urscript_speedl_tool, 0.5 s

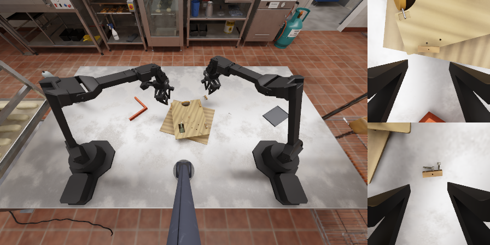R 159 581 571, 0 100 -1, -32 1 95, 43. L -96 557 470, 15 99 -5, -15 -3 -99, 48. Head 0 60. Camera 1412, 0 87 50, 100 0 0

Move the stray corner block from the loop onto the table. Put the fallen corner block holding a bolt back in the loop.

speedl(in_tool([0.007, 0.008, 0.046, -0.02, 0.01, -0.07]), a=5) # right
rq_move(87) # right
speedl(in_tool([0.005, 0.002, 0.030, 0.07, -0.02, -0.01]), a=5) # left
rq_move(68) # left
set_head([0.00, 0.00])
